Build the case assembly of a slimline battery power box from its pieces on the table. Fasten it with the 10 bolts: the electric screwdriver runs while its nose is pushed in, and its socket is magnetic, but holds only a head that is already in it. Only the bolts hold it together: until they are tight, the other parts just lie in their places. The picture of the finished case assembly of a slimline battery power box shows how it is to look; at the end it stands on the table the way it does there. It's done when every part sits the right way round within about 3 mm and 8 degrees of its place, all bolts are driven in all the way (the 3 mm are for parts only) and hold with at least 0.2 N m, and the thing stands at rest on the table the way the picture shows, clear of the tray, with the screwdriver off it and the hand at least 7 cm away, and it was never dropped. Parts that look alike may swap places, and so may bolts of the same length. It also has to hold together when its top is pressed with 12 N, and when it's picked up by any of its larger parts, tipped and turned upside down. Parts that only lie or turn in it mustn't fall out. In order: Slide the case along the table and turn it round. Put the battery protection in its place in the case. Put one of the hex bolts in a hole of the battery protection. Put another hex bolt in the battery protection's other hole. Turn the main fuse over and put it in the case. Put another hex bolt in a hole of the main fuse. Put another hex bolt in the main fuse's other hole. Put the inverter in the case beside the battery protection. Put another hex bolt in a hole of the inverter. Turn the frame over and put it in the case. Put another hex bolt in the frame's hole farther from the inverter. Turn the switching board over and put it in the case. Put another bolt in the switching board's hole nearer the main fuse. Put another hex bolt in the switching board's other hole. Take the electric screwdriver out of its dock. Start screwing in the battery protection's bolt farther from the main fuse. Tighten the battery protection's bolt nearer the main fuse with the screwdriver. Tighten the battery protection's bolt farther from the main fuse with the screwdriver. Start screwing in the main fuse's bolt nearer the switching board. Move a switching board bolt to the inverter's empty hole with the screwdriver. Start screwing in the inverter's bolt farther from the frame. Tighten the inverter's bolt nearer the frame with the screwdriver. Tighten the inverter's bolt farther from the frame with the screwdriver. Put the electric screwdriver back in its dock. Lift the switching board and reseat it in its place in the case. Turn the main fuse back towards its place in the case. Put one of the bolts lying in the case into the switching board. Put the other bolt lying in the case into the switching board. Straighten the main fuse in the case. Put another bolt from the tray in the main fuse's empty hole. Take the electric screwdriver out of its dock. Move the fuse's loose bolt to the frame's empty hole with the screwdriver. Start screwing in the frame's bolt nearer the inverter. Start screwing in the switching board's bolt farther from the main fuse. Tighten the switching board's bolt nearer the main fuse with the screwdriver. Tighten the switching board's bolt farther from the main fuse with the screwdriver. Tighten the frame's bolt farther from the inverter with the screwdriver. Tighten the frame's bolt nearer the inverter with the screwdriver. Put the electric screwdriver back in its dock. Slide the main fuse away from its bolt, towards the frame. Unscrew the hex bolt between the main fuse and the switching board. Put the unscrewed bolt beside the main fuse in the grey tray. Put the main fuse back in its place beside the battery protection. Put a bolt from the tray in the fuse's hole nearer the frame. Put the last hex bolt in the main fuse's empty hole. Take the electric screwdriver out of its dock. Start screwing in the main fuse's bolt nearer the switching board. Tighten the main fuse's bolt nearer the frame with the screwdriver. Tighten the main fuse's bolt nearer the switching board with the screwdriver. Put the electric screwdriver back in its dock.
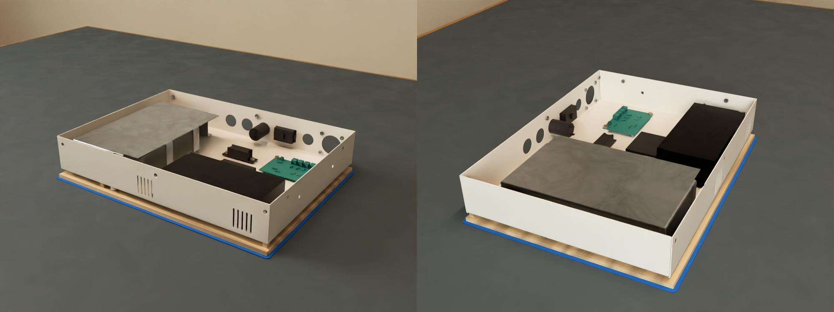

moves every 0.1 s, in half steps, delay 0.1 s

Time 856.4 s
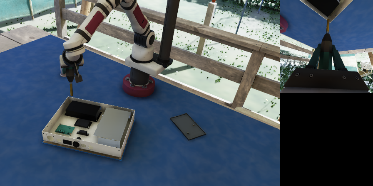C536 R443645477474575560408499460034

R574514440498474499500
R575514448498476499500
R569514456500480497500
R555514468500484497500
R539514481498490499500
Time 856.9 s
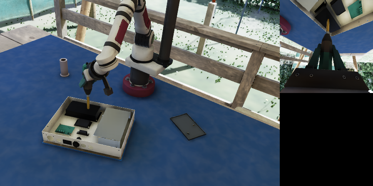C536 R462649462461575553419500441034

R520518490
R508516496498498499500
R503508500
hold
hold
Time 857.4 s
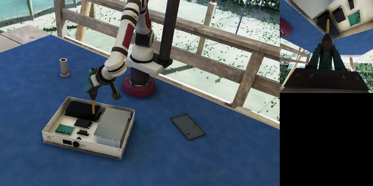C536 R466652461460576551422500438034

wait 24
R499500502
R497502500
R497502500
hold
R500502500
R500502500
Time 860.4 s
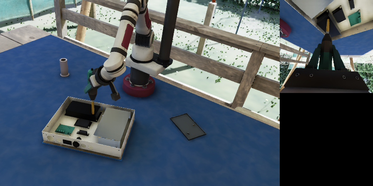C536 R466653461460576551422500438034

R500502500
R500502500
hold
R500498500
hold
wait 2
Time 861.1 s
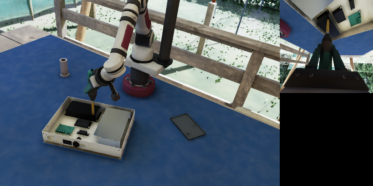C536 R466654461460576551422500438034

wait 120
R500496500
R500492500
R501482498
R505476496502500501500
R517480493
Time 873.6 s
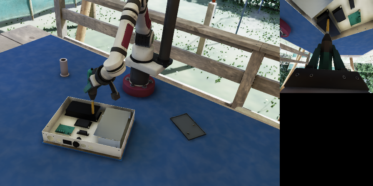C536 R466652461460576551422500438034

R525492489
R519506491
R511516495
R504512498500500500500
R501506498
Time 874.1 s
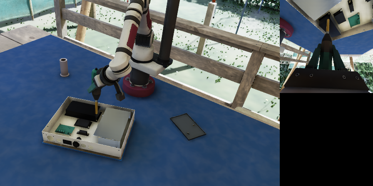C536 R470652459459575551422500438034

hold
hold
hold
hold
hold
hold
R500498500
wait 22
R500500500
R501504498
R501504498
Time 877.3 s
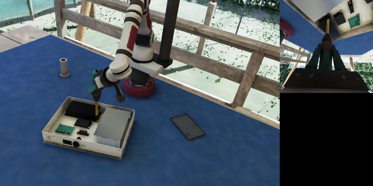C536 R470653459459576551422500438034

R500504500
R499512502
R497522500
R497524500
R499520502
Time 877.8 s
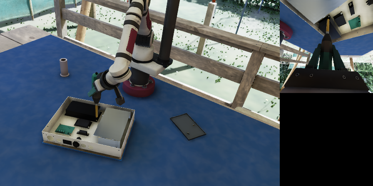C536 R470656459459576551422500438034

R500512500
hold
hold
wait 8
R500500500
R500504500
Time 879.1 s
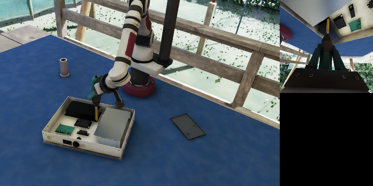C536 R470659459459576551422500438034

R497510500
R497508500
R499504502500500503500
R499502502
R499498502
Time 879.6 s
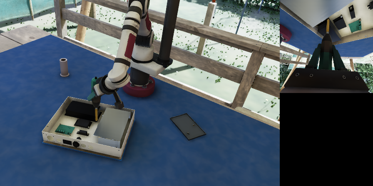C536 R469661459459576551422500438034

R499498502
hold
hold
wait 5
R500498500
R500496500
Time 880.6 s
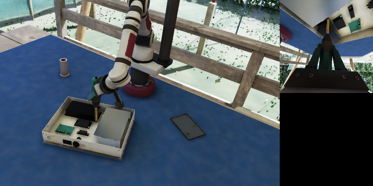C536 R469660459459576550422499438034

R500494500
hold
hold
R500500500
R500504500
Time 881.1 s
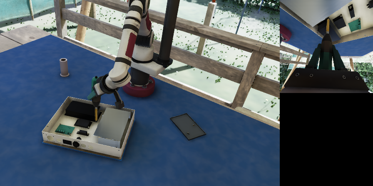C536 R470660459459576551422499438034

R499508502
R499506502
hold
hold
R499500502
hold
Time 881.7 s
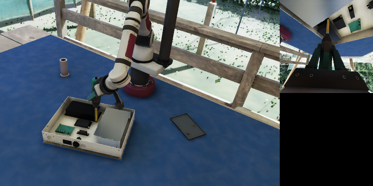C536 R469661459459576551422499438034

R500500500
hold
hold
R499502502
hold
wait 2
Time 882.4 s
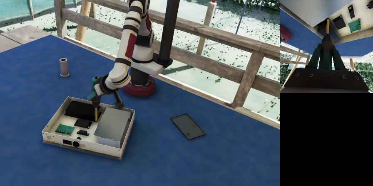C536 R469660459459576551422499438034

R499496502
R502478501
R502464501
R501462498
R502470497
R504482498502498501500
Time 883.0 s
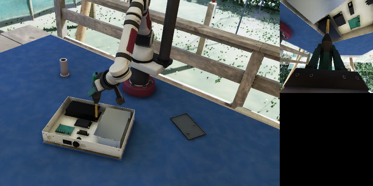C536 R470655459459576551422499438034

hold
R500498500500500500500
hold
hold
hold
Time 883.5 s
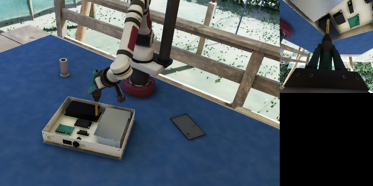C536 R470653459458575551422499437034

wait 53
R500494500
R497482498
R487476498498500499500
R470484498
R452494498
R437500499
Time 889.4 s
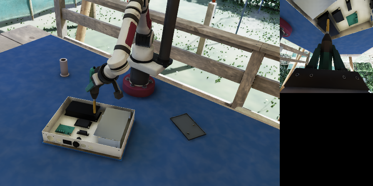C536 R467649458459576550422499437034

R433502501
R440502501
R454506501
R474516501
R490520500
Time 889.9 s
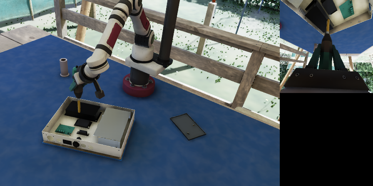C536 R451650459459576551422500438034

R497514500
R500506500498500499500
hold
hold
hold
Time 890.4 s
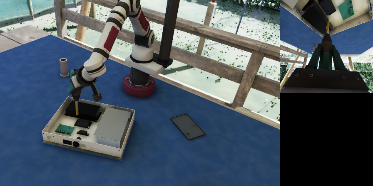C536 R450654459459576550422499437034

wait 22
R500498497504500498500
R499500492507500497500
R497502488510500497500
R495502486511500498500
R494502488510498497500
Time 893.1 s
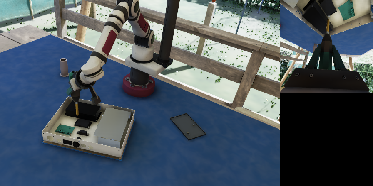C536 R449654457461574555422505438034

R497504488510498497500
R497502488510500497500
R497502488510500497500
R494504488510500497500
R497504488508500499500
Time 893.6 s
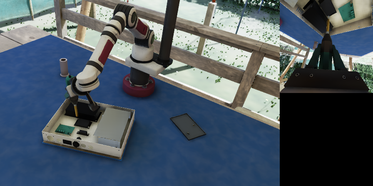C536 R448655454463569562422513438034

R495502489508500499500
R497500490510498497500
R497502490508500496500
R497502490507500497500
R498508496
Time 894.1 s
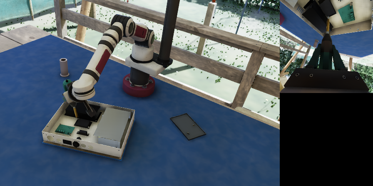C536 R447656451465565567423520440034

R500516503
R502514504
hold
hold
hold
hold
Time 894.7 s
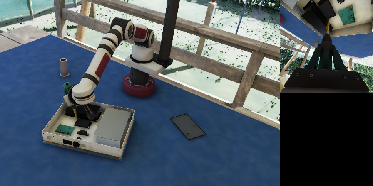C536 R447659451465565568423521440034

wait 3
R500500500
R500502500
R502506501
R503510502
R502508504
hold
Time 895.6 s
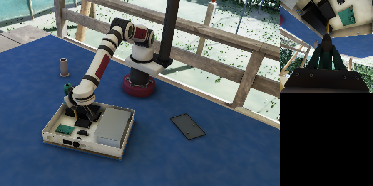C536 R448661452464564568423521440034

hold
R500500500
R500498503497500500500
R505498511490500503500
R505498516484500505500
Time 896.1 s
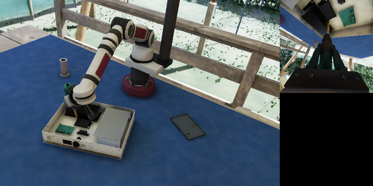C536 R448660452464565567423520439034

R507498517484500505500
R505498516486502505500
R505498516486502505500
R507498517486500505500
R507500517486500505500
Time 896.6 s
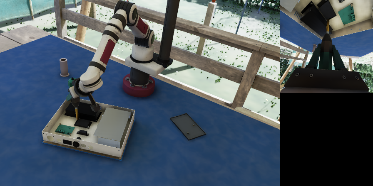C536 R449660457460573555422505437034

R505500514490502503500
hold
hold
hold
hold
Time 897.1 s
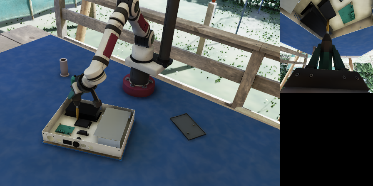C536 R450660459459576551422500438034

hold
hold
hold
R502502501
R502504501
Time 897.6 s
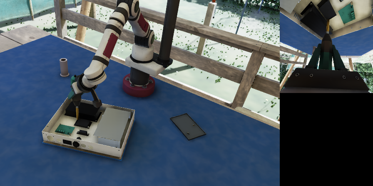C536 R450660459459576551422500437034

R502508501
R500508503
R500508503
hold
R500506503
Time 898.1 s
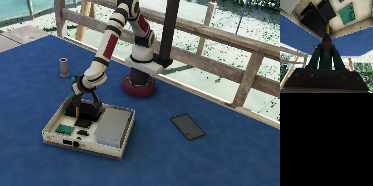C536 R450661459459576551422499437034

hold
R500506503
hold
R500502503
R500496503
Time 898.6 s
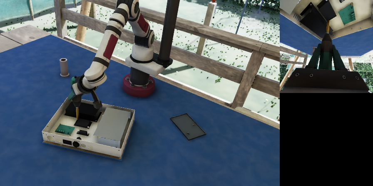C536 R450661459459576551422500437034

R500494503
hold
hold
hold
hold
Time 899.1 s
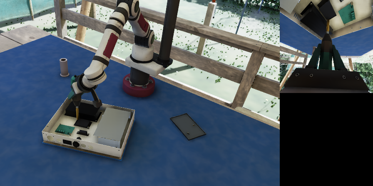C536 R450661459459576551422500437034

hold
hold
hold
hold
hold
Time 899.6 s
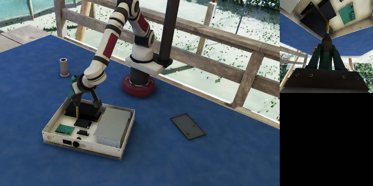C536 R450661459459576551422500437034

hold
hold
hold
hold
hold
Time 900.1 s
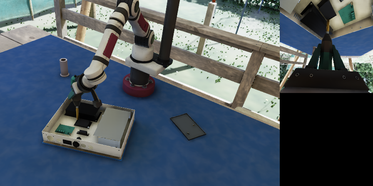C536 R450661459459576551422500437034

hold
hold
hold
hold
hold
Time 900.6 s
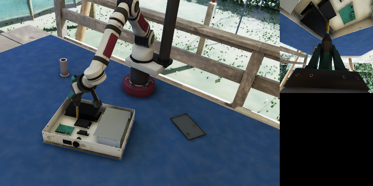C536 R450660459459576551422500437034

hold
hold
hold
R500498500
R500490500
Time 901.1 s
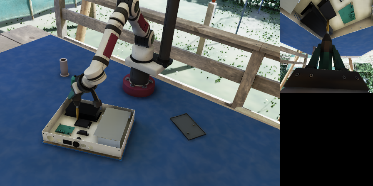C536 R450660459459576551422500437034

R501482498
R506472495502496501500
R513468485502494501500
R528470471500490500500
R541476461500484500500
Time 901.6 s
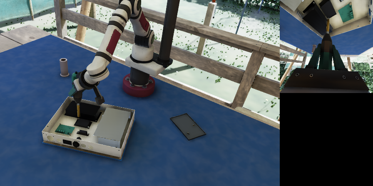C536 R452655456457575550424500435034

R545478456500482500500
R542484459500484500500
R529502474500488500500
R515514486498492499500
R506512495
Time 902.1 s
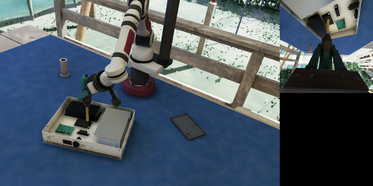C536 R462652447451575544434500425034

R501504498
hold
hold
hold
hold
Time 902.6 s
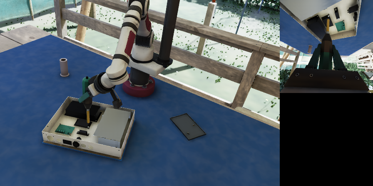C536 R463654447451576543435500424034

hold
hold
hold
hold
hold
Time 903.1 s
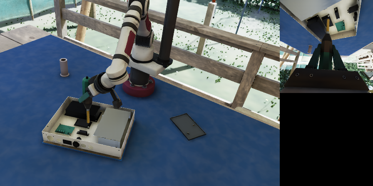C536 R463654447451576543434500424034

hold
hold
hold
hold
hold
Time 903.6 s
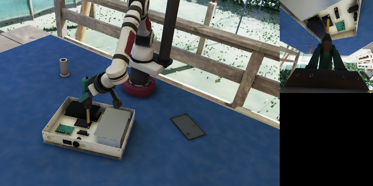C536 R463654447451576543434500424034

hold
hold
hold
hold
hold
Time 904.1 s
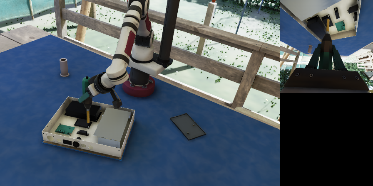C536 R462654447451576543434500424034

hold
hold
hold
hold
hold
